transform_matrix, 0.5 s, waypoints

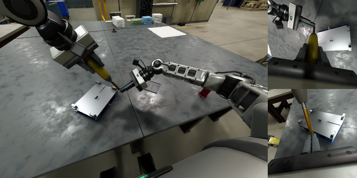R 444 -70 104, 0 88 -48, 100 0 0, 2. L 444 15 260, 29 -36 -89, -18 89 -41, 34. Base. Head -18 47. Camera 116 -25 457, 65 -21 -73, -31 -95 0
right matrix: 0.000 1.000 -0.004 0.444 0.475 0.003 0.880 -0.070 0.880 -0.002 -0.475 0.104; gripper: 0.002
left matrix: -0.941 -0.177 0.290 0.444 -0.278 0.892 -0.356 0.015 -0.196 -0.415 -0.889 0.260; gripper: 0.034
base: 0.000 0.000 0.000
head: -0.317 0.818

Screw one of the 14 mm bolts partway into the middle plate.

right matrix: -0.002 1.000 -0.005 0.444 0.467 0.005 0.884 -0.065 0.884 0.000 -0.467 0.114; gripper: 0.004
left matrix: -0.944 -0.169 0.284 0.443 -0.267 0.895 -0.357 0.014 -0.194 -0.413 -0.890 0.259; gripper: 0.000
head: -0.316 0.818
